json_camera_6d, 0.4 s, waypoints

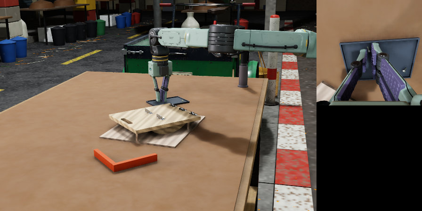R 10 -33 1766, 2 96 28, 92 -12 37, 8. Base. Camera 483, -2 -96 -28
{"arm": {"position": [0.010, -0.033, 1.766], "rotation": [-0.390, -0.249, 0.887, 0.921, -0.125, 0.370], "gripper": 0.008}, "base": [0.000, 0.000, 0.000]}

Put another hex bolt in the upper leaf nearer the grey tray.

{"arm": {"position": [0.009, -0.035, 1.765], "rotation": [-0.390, -0.249, 0.886, 0.920, -0.124, 0.371], "gripper": 0.006}, "base": [0.000, 0.000, 0.000]}
